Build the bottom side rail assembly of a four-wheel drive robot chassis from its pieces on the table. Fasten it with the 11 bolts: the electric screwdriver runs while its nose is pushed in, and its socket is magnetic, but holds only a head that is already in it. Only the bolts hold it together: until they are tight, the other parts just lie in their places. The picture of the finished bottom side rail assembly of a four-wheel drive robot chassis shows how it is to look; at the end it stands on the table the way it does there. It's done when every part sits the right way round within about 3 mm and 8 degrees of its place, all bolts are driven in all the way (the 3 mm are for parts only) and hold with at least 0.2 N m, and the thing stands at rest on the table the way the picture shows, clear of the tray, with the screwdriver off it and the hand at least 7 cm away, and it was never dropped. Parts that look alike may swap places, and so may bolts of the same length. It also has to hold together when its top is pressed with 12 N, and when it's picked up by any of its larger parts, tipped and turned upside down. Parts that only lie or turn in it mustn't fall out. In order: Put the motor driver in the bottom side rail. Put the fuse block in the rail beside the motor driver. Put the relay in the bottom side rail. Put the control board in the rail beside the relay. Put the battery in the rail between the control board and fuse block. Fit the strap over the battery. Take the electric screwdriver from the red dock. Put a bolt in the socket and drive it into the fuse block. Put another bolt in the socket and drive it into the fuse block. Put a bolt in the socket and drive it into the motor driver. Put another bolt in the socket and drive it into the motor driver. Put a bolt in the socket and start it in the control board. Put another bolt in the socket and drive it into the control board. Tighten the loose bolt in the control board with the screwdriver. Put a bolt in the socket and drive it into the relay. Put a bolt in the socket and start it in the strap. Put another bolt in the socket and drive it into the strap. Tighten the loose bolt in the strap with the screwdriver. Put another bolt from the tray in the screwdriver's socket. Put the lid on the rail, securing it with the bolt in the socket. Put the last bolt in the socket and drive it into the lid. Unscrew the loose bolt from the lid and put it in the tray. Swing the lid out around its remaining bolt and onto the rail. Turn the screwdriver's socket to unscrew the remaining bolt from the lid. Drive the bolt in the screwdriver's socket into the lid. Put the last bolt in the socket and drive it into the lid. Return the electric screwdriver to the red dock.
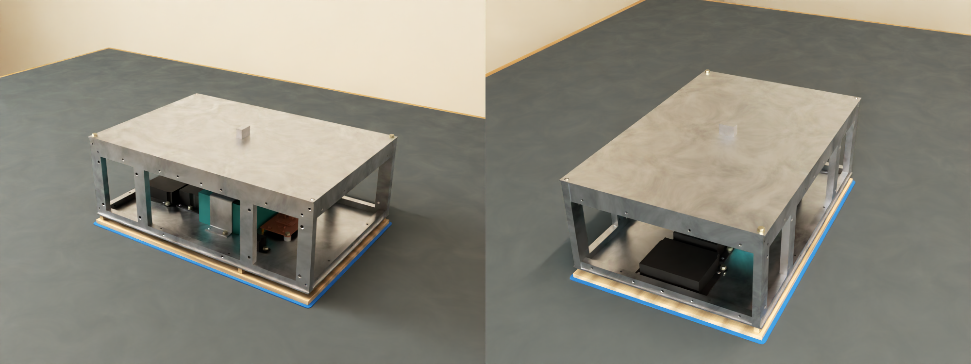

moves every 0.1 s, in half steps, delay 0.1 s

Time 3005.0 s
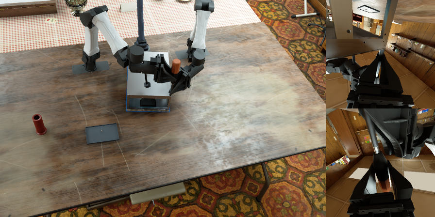C551 R537766509600501496504501600036 L537794509432508427573501431010

hold
hold
hold
hold
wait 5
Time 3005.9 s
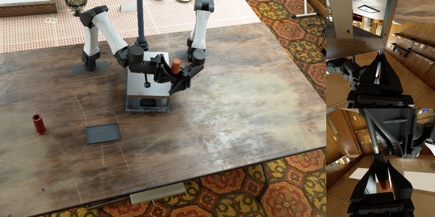C551 R537766509600501496504501600036 L537794509432508427573501431010

hold
hold
hold
hold
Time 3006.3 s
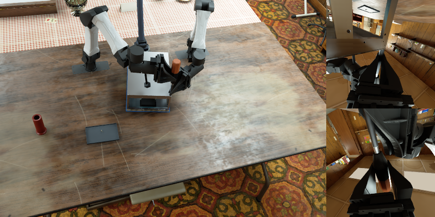C551 R537766509600501496504501600036 L537794509432508427573501431010

hold
hold
hold
hold
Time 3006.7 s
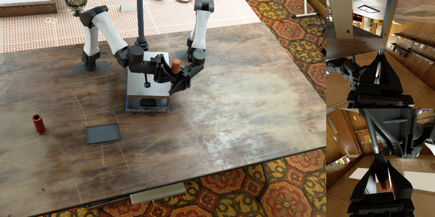C551 R537766509600501496504501600036 L537794509432508427573501431010

hold
hold
hold
hold
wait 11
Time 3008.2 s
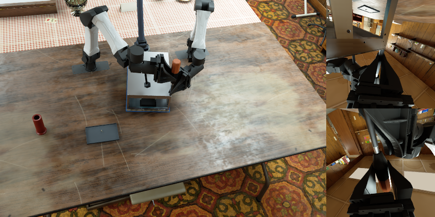C551 R537766509600501496504500600036 L537794509432508427573501431010

hold
hold
hold
hold
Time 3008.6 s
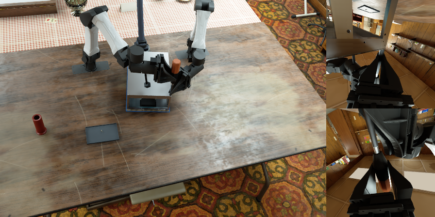C551 R537766509600501496504500600036 L537794509432508427573501431010

hold
hold
hold
hold
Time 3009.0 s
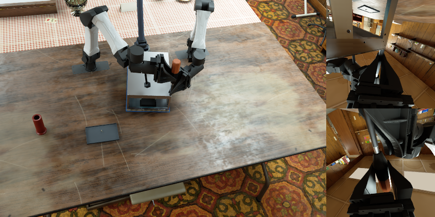C551 R537766509600501496504500600036 L537794509432508427573501431010

hold
hold
hold
hold
